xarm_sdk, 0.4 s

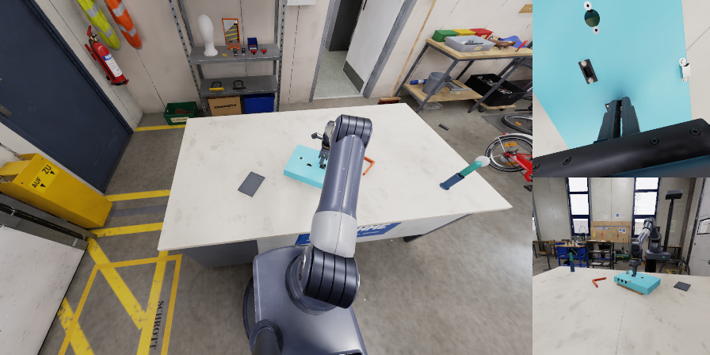R 635 -231 91, 0 0 -100, 85 -52 0, 6. Base. Head -6 54. Camera 15 145 843, 58 -6 -81, -10 -99 0
arm.set_servo_cartesian([635.3, -230.9, 91.5, 179.9, 0.0, 58.6])
arm.set_gripper_position(47)
base.move(0.0, 0.0, 0.0)
head.move(-5.9, 53.9)

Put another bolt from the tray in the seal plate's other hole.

arm.set_servo_cartesian([635.9, -231.5, 100.0, 179.9, 0.0, 58.6])
arm.set_gripper_position(45)
